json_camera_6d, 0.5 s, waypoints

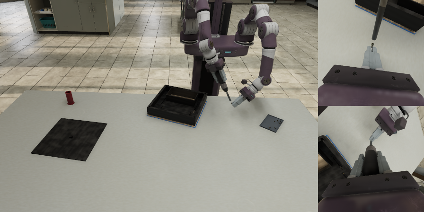R 364 -154 1342, 47 79 39, 70 -7 -71, 35. L 465 -10 1416, -70 65 30, -2 -43 90, 2. Base. Camera 877, 0 -83 -56
{"right": {"position": [0.364, -0.154, 1.342], "rotation": [0.531, -0.613, 0.585, 0.702, -0.067, -0.709], "gripper": 0.035}, "left": {"position": [0.465, -0.010, 1.416], "rotation": [-0.716, -0.621, -0.318, -0.023, -0.434, 0.900], "gripper": 0.002}, "base": [0.000, 0.000, 0.000]}

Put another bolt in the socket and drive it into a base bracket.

{"right": {"position": [0.363, -0.155, 1.342], "rotation": [0.531, -0.613, 0.585, 0.701, -0.070, -0.710], "gripper": 0.025}, "left": {"position": [0.458, -0.021, 1.409], "rotation": [-0.715, -0.623, -0.319, -0.023, -0.436, 0.900], "gripper": 0.000}, "base": [0.000, 0.000, 0.000]}
